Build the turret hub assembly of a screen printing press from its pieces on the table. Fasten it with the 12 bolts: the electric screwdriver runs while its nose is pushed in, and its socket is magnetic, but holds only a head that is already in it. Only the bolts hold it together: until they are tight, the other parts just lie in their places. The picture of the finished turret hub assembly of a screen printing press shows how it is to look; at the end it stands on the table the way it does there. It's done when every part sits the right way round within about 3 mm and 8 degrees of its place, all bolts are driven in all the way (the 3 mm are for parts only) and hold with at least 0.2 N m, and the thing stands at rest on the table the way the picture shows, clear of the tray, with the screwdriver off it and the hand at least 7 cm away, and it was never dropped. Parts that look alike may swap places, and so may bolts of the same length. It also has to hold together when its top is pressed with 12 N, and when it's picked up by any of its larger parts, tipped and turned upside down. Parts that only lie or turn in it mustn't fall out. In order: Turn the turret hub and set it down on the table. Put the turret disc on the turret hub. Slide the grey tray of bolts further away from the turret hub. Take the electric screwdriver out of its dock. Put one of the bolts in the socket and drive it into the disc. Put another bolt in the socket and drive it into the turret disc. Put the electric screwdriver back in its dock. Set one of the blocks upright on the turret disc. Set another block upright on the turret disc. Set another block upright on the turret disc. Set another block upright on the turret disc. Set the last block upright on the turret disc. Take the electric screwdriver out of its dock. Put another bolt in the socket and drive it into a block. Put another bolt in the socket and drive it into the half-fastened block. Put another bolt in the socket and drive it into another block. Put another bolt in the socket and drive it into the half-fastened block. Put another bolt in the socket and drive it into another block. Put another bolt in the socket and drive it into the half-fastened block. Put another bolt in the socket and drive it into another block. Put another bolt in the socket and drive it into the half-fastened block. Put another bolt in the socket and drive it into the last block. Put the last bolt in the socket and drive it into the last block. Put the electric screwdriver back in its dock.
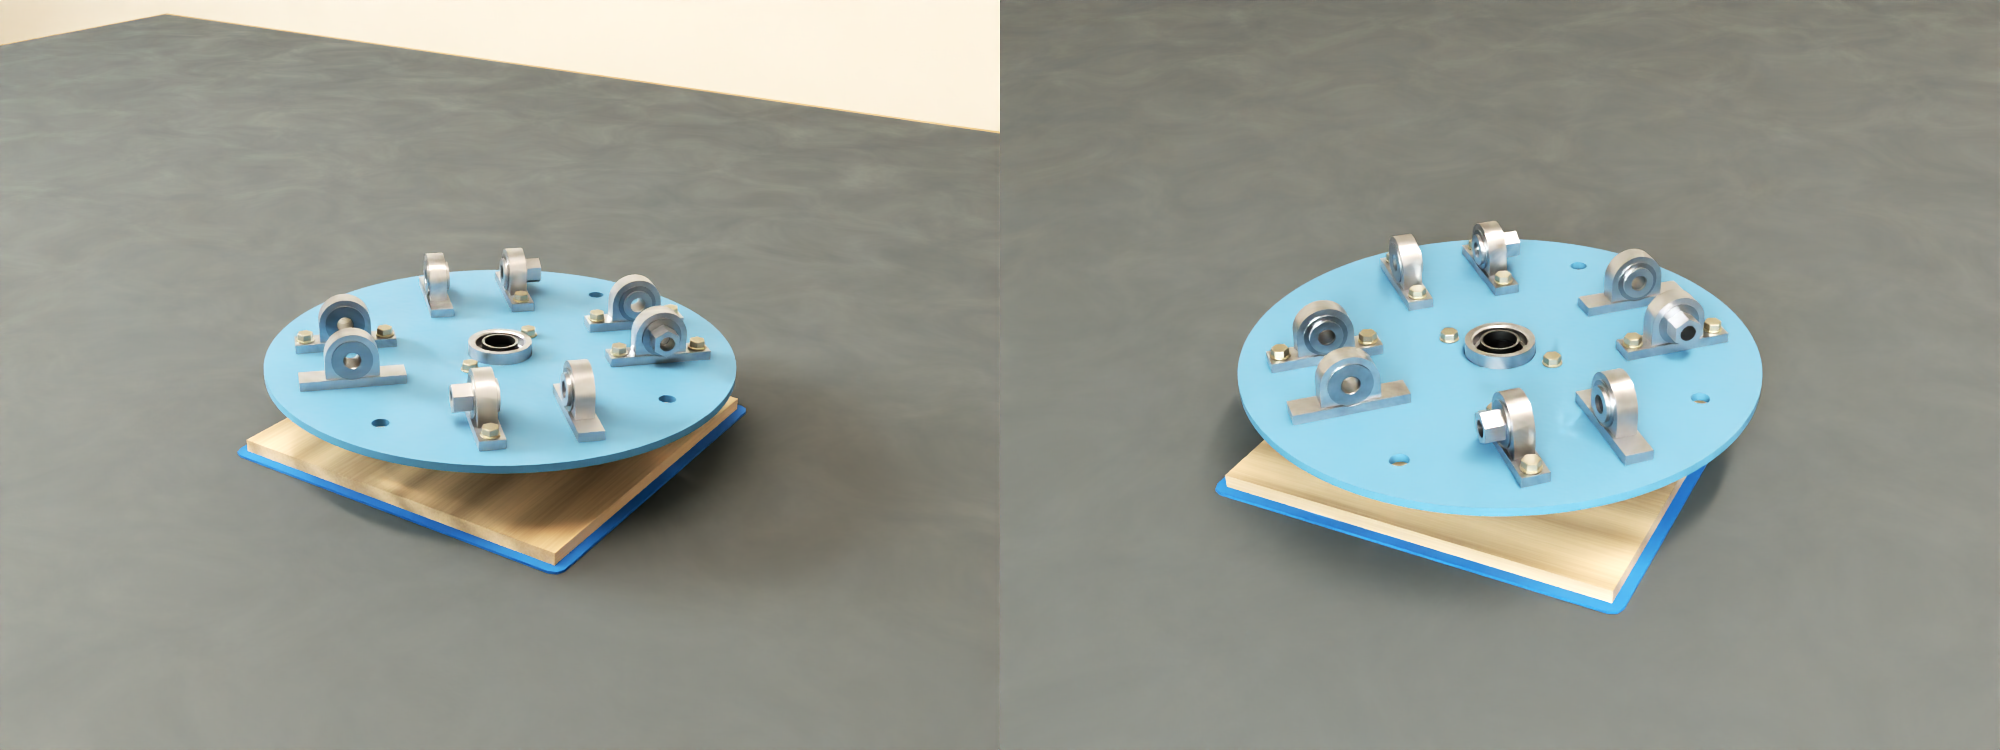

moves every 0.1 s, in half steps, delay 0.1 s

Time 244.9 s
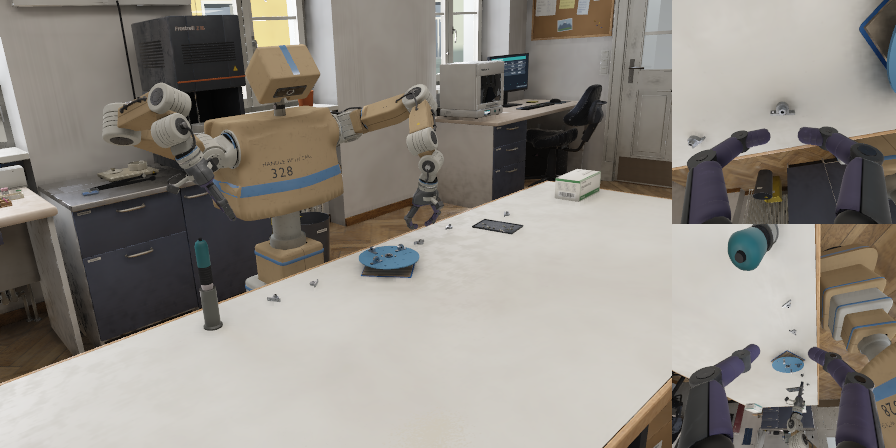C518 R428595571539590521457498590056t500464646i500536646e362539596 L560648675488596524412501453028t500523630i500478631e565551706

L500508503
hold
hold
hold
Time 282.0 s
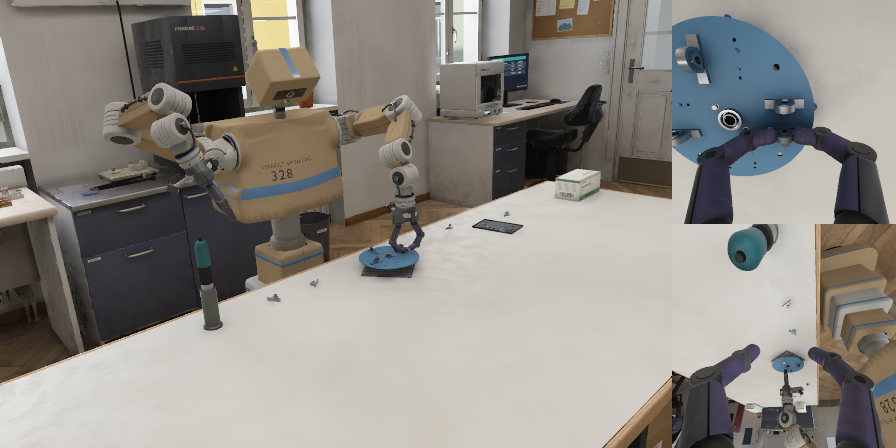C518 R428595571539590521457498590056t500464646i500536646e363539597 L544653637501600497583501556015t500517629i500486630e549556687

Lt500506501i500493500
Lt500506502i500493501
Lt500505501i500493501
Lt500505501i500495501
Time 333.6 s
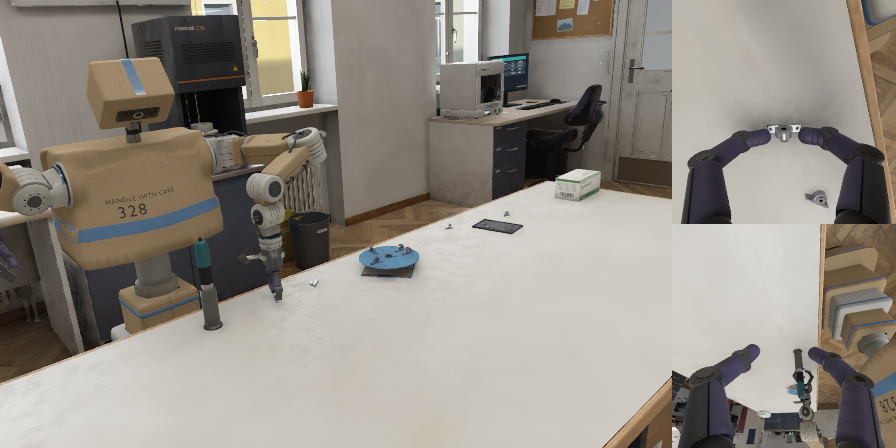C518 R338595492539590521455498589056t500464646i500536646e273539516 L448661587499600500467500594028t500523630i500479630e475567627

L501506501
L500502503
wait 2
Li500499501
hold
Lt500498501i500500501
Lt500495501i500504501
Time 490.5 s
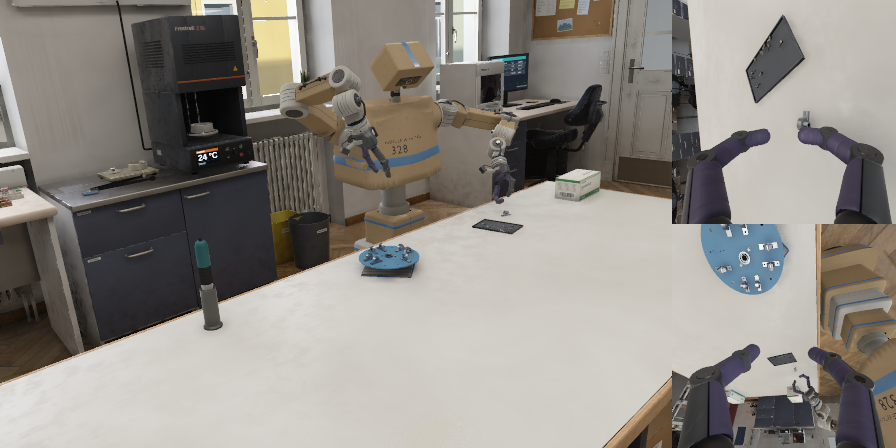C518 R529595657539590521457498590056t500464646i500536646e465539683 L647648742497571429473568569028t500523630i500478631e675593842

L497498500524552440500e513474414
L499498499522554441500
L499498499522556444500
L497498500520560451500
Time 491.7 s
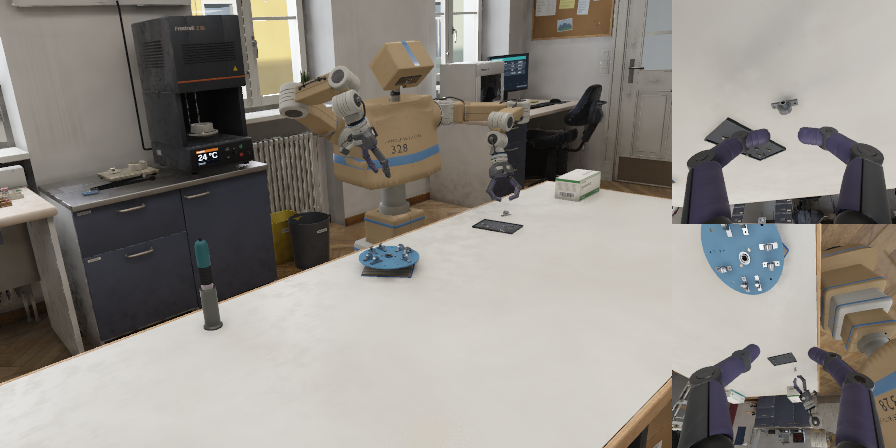C518 R529595657539590521457498590056t500464646i500536646e464539683 L648649742505591459599501514028t500523630i500478631e677575810

hold
hold
hold
L500498503502512496500
L500500503506540486500
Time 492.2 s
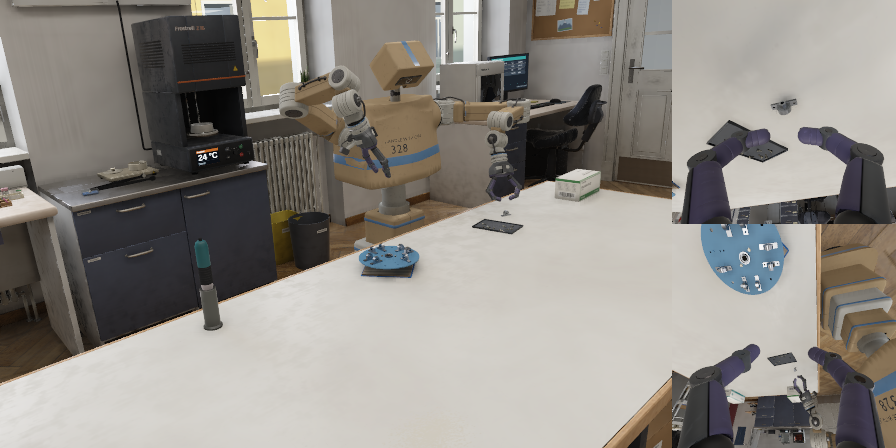C518 R529595657539590521457498590056t500464646i500536646e464539683 L648649742505591460599499512028t500523630i500478631e677575809

L501502501511564476500
L500502500512574472500
L500500500512576472500e494478481
Re504498499 L501498501511576474500e494466481
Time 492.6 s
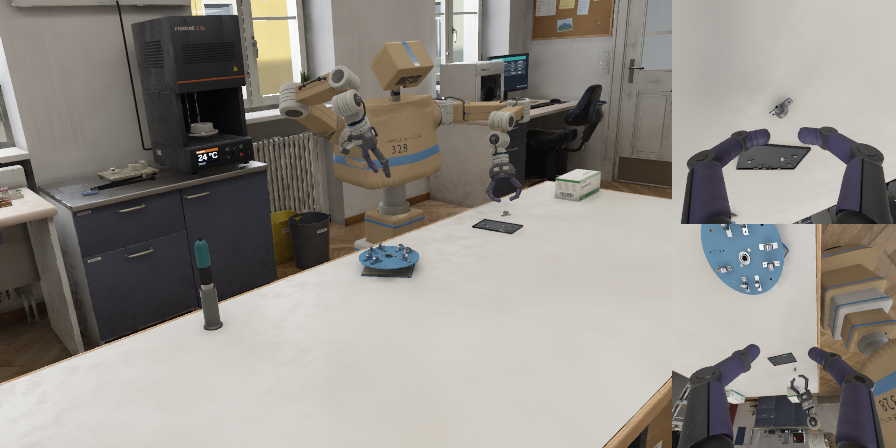C518 R529595657539590521457498590056t500464646i500536646e464539683 L648650742503594465592484465028t500523630i500478631e676574807

L500498500511578474500
L500502503511576476500
L500498500509578478500
L500500500511580479500
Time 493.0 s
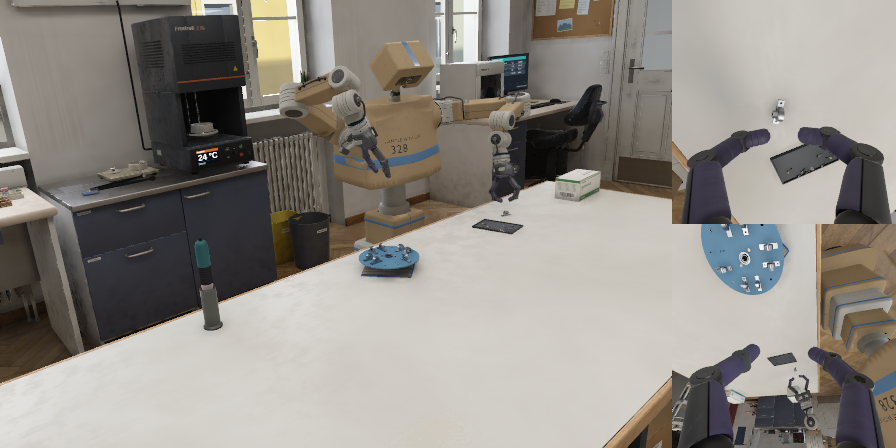C518 R529595657539590521457498590056t500464646i500536646e464539683 L649650741503596471553474420028t500523630i500478631e675569803

L500500500511578479500
L500500500509578481500e491484481
L500500500511578482500
L501500501509578483500
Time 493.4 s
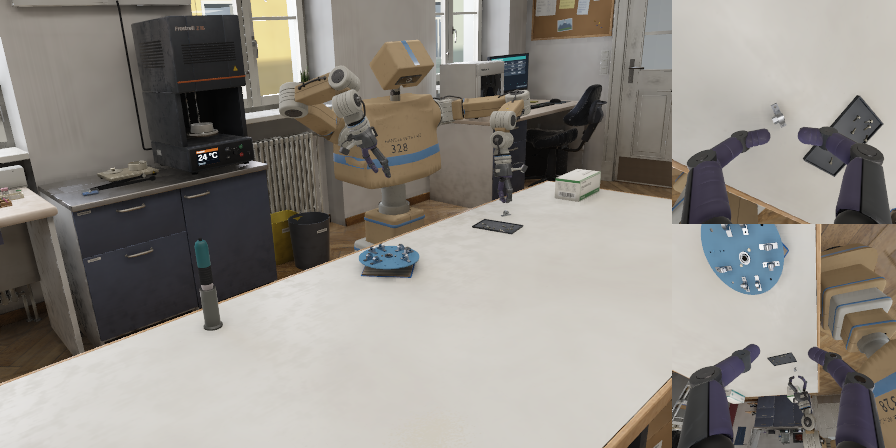C518 R529594657539590521457498590056t500464646i500536646e464539683 L649650740502597477495477403028t500523630i500478631e673566800

L500502503510578485500
L500500500512580486500
L500500500512580489500
L500500500513576493500
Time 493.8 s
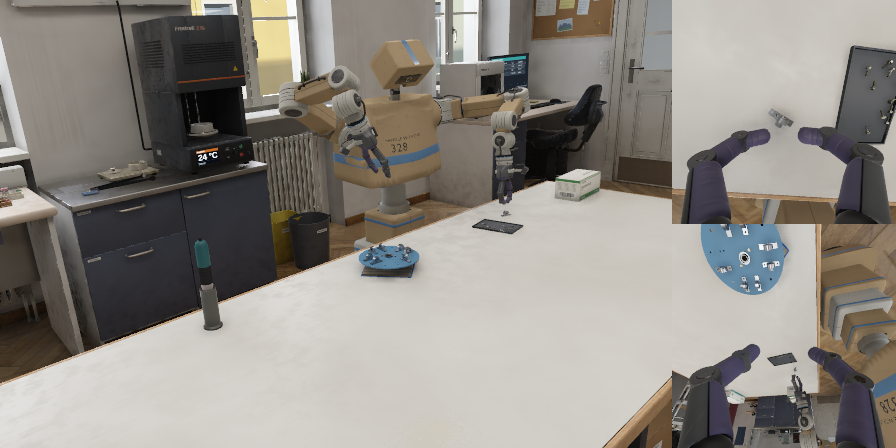C518 R529595657539590521457498590056t500464646i500536646e464539683 L648651740501599485439489422028t500523630i500478631e671564796

L500500500514568495500
L500500500514562495500
L500498500511552498500
L501498501510542499500
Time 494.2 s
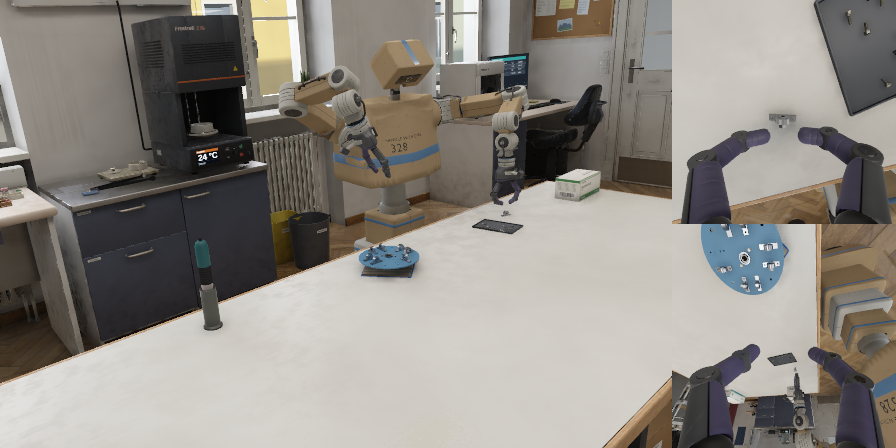C518 R529595657539590521457498590056t500464646i500536646e464539683 L648652739500600495409497459028t500523630i500478631e668562790

L501500501507534499500
L501500501504522499500
L500500503504514499500
L499498501
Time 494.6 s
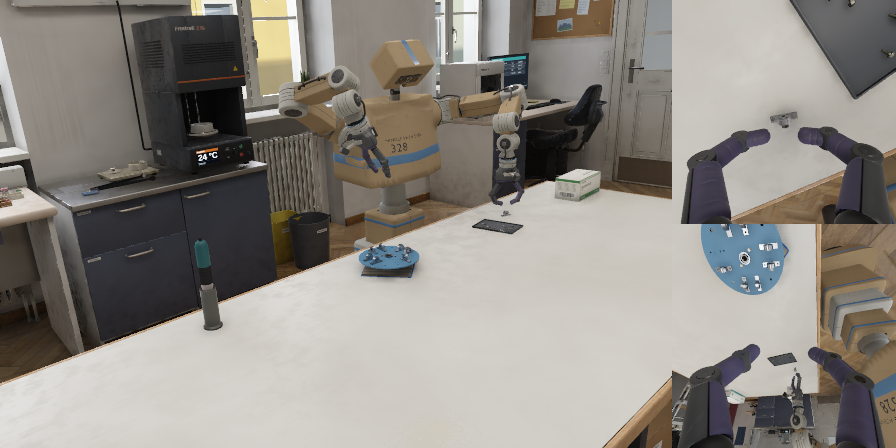C518 R529595657539590521457498590056t500464646i500536646e464539683 L648652739500600500402500480028t500523630i500478631e665561787

hold
hold
hold
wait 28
L500510503500492500500
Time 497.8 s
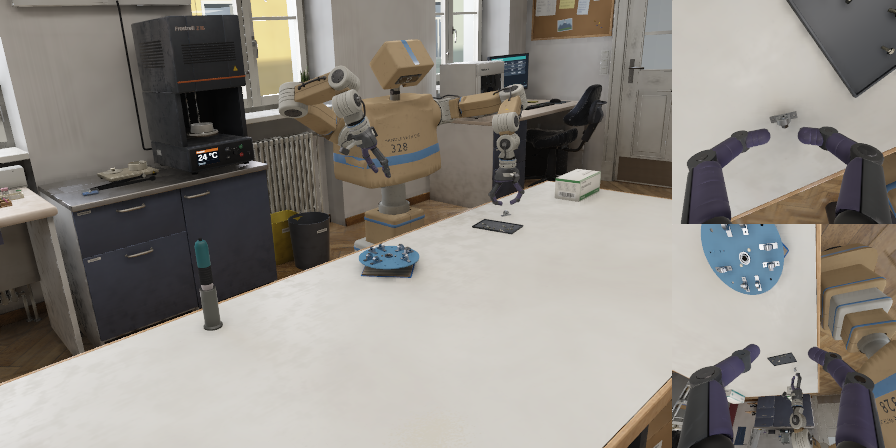C518 R529595657539590521457498590056t500464646i500536646e464539683 L648652739500600501402500482028t500523630i500478631e665560786

L500524503499480501500
L500528503499476501500
L501524501499480499500
L500520503499488499500
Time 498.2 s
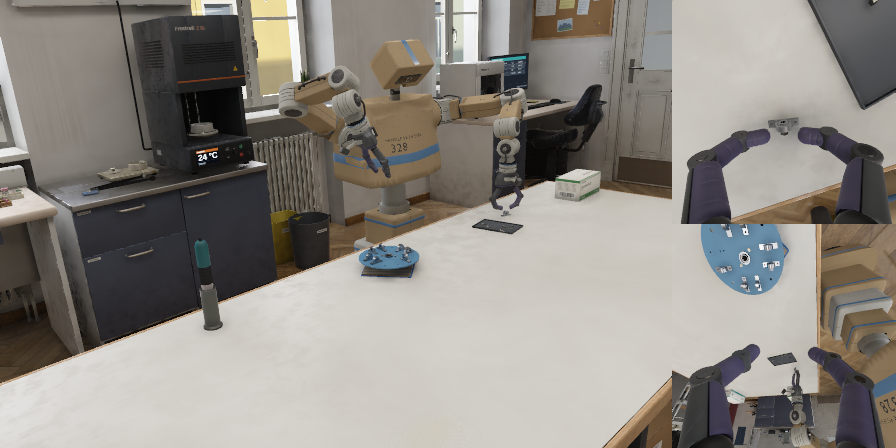C518 R529595657539590521457498590056t500464646i500536646e464539683 L648657739499600501405499469028t500523630i500478631e665564785

L500516503500494500500
L501512504
L503510503
hold
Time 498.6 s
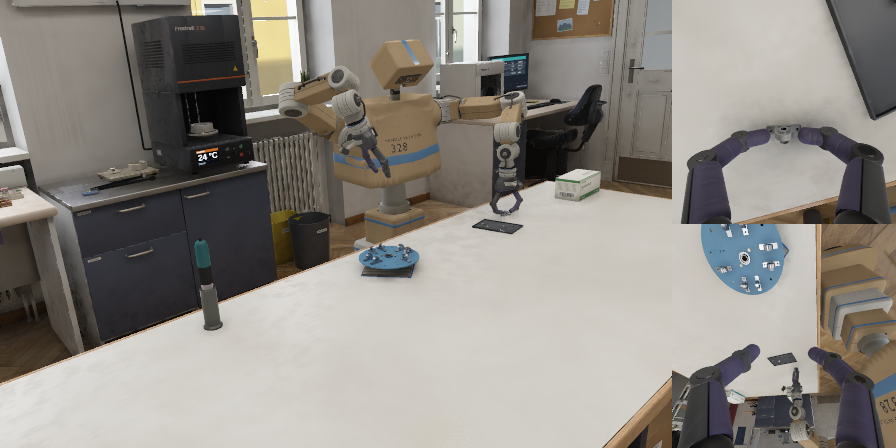C518 R529595657539590521457498590056t500464646i500536646e464539683 L648661739499600501406500465028t500523630i500478631e665567785

L500500503
hold
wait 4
Lt500495500i500505500
hold
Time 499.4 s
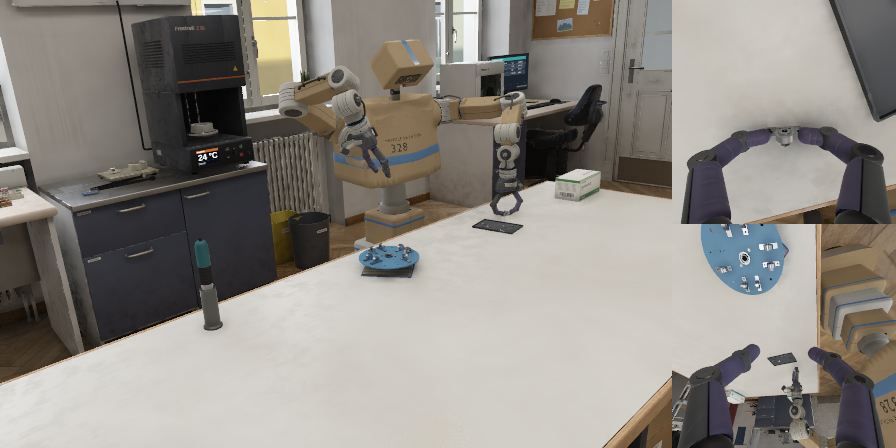C518 R529595657539590521457498590056t500464646i500536646e464539683 L648662739500600501406500465028t500522630i500478631e665567785

Lt500495500i500505500
Li500505500
Lt500498500i500505500
Lt500502500i500501500
Lt500499498i500506496
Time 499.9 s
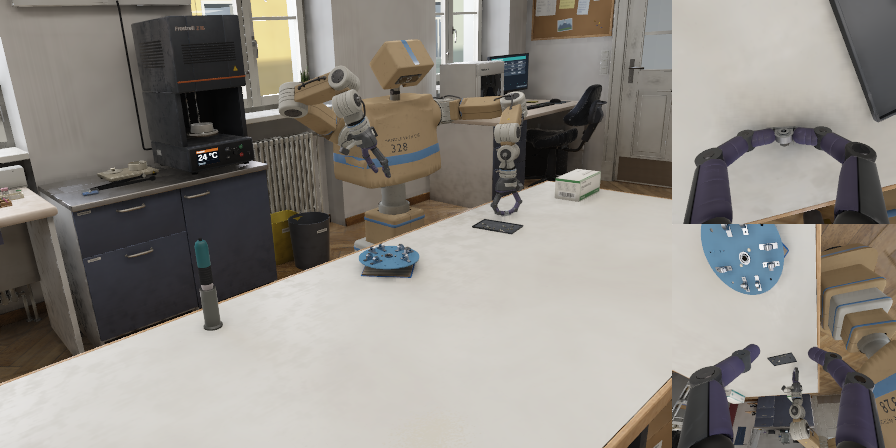C518 R529595657539590521457498590056t500464646i500536646e464539683 L648662739500600501406500465017t500517630i500484631e665567785

Lt500494496i500511493
Lt500491495i500514491
Li500513493
Lt500491496i500514493
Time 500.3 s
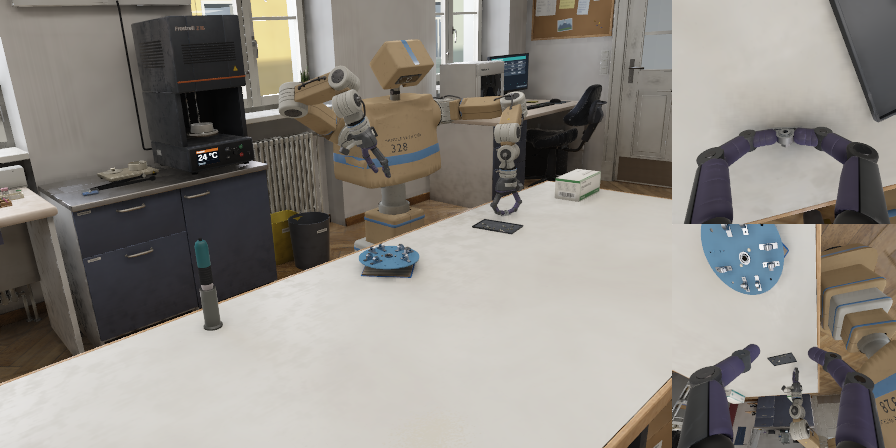C518 R529595657539590521457498590056t500464646i500536646e464539683 L648662739499600501406500465015t500517629i500486629e665567785

hold
Lt500490496i500515492
hold
hold
Li500516491
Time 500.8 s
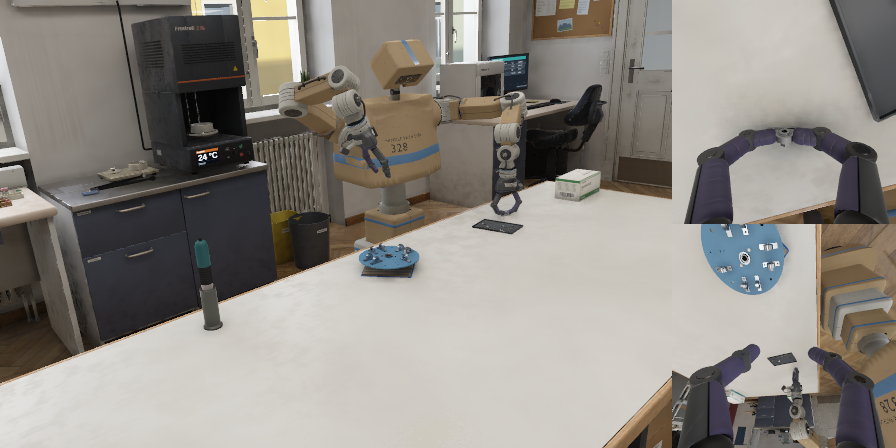C518 R529595657539590521457498590056t500464646i500536646e464539683 L648662739500600501406500465014t500516629i500485630e665567785

hold
L499486501
L499470501
L500452503
L501438501e494448505
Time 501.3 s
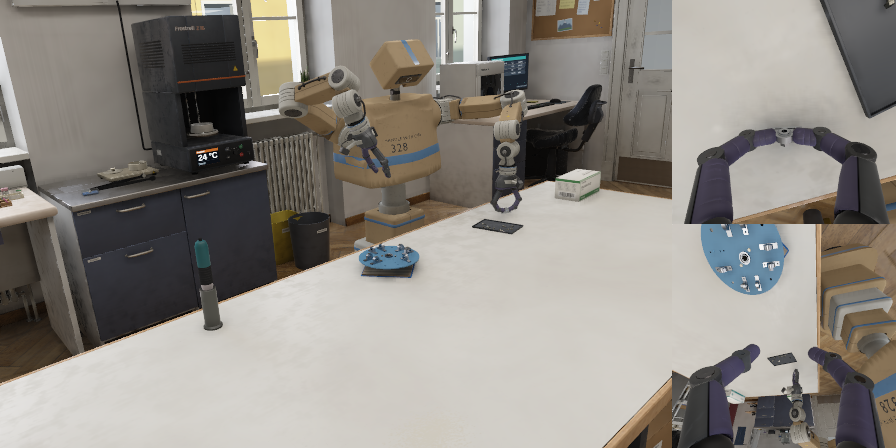C518 R529595657539590521457498590056t500464646i500536646e464539683 L648656739500600501406500465014t500516629i500485630e665564785

L500430503
L497432503500500500500
L499438501e491454505
L501454501e487456501
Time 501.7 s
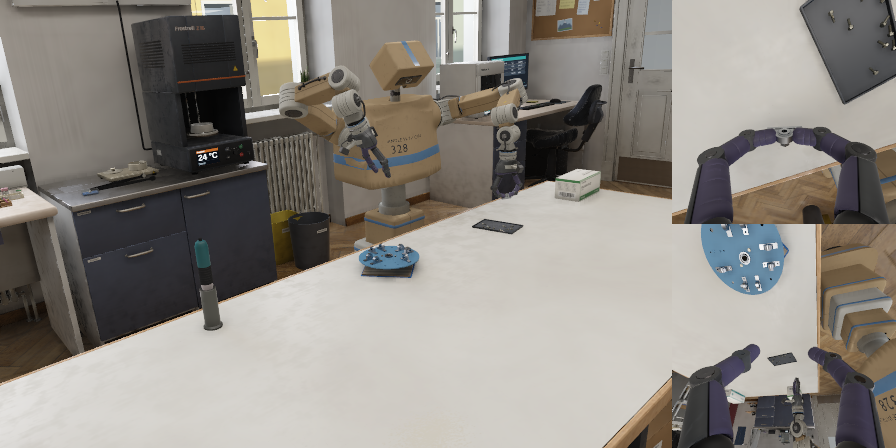C518 R529595657539590521457498590056t500464646i500536646e464539683 L648644739500600500406500465014t500516629i500486630e664555787

L501466501
L501476504
L501486504
hold
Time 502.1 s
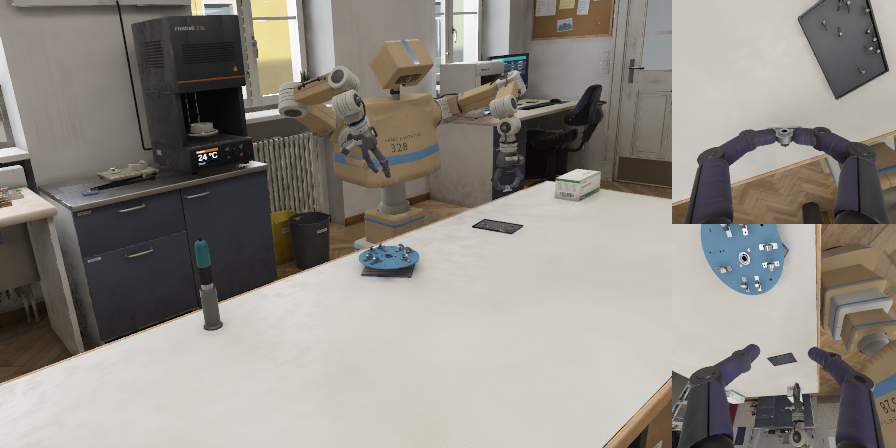C518 R529595657539590521457498590056t500464646i500536646e464539683 L648637739500600500406500465014t500516629i500486630e663548788

hold
hold
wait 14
B500496500
B500489500
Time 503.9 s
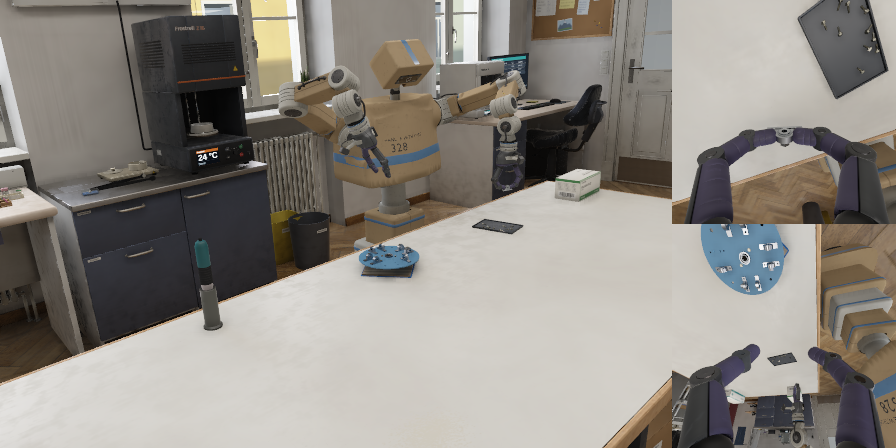C518 R529595657539590521457498590056t500464646i500536646e464539683 L648637739500600500406500465014t500516629i500486630e663548788

B500482500
B500477500
B500470500
B500463500
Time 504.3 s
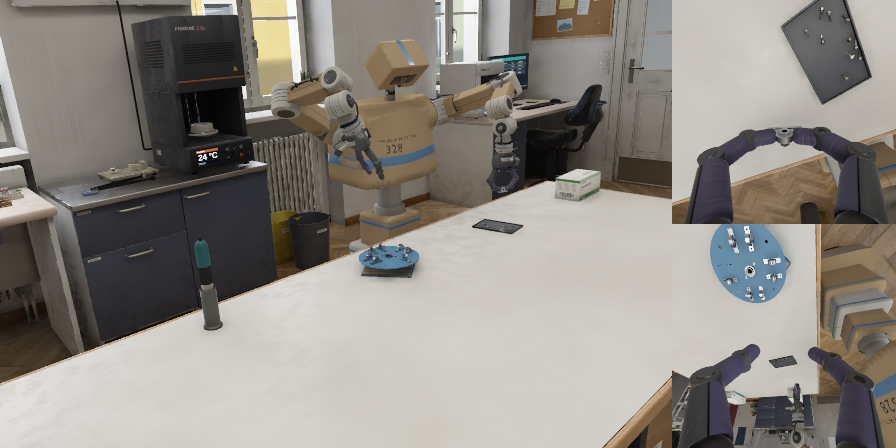C518 R522595651539590521457498590056t500464646i500536646e458539678 L642637733500600500406500465014t500516629i500486630e657548784

B500457499
B500453499
B500448500
B500444500
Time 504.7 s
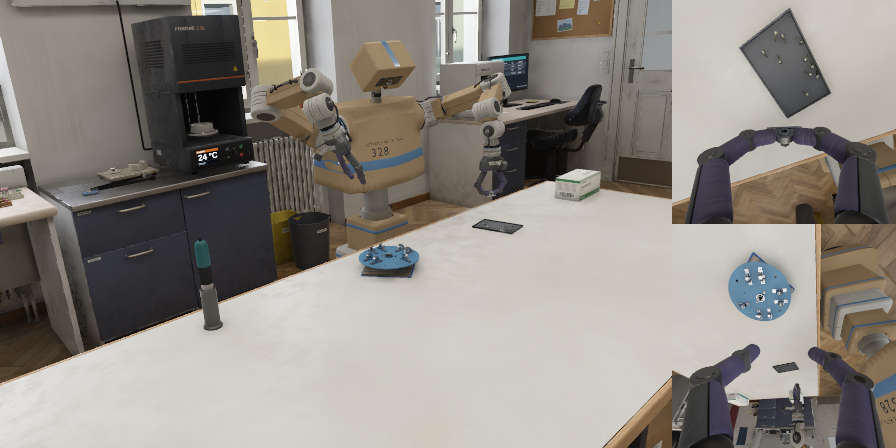C518 R507595639539590521457498590056t500464646i500536646e444539667 L627637721500600500406500466014t500516629i500486630e644548772

B500439499
B499435499
B499432500
B500431500
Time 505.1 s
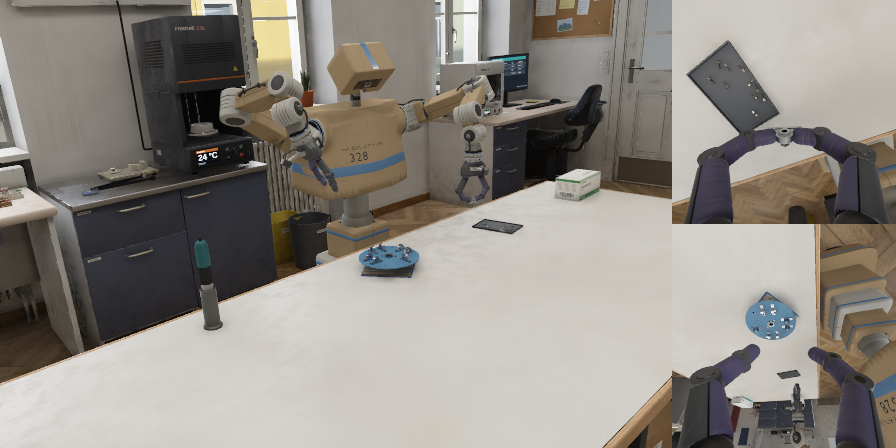C518 R486595622539590521457498590056t500464646i500536646e424539650 L606637703500600501406500466014t500516629i500486630e623548755

B500428499
B500427499
B500426500
B500427500
